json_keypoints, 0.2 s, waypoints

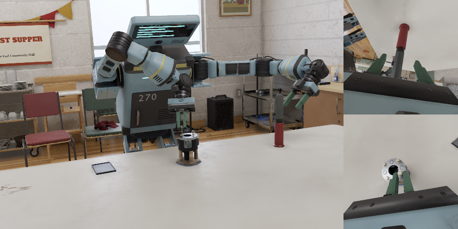R 501 -10 904, 58 -23 -78, -41 -91 -3, 13. L 509 515 943, 4 -70 -71, 100 5 0, 75. Base. Camera 1865 -479 1247, -94 29 -20, 31 95 -5
{"right": {"points": [431.1, 18.4, 997.4, 507.8, 5.6, 904.5, 494.2, -24.9, 903.5]}, "left": {"points": [504.0, 599.6, 1027.8, 556.2, 517.7, 942.8, 461.3, 512.5, 942.6]}, "base": [0.0, 0.0, 0.000]}

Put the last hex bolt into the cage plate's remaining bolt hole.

{"right": {"points": [431.1, 18.4, 993.4, 505.1, -0.5, 900.3, 497.0, -18.8, 899.7]}, "left": {"points": [503.8, 599.9, 1028.0, 556.1, 517.9, 943.0, 461.1, 512.7, 942.8]}, "base": [0.0, 0.1, 0.000]}
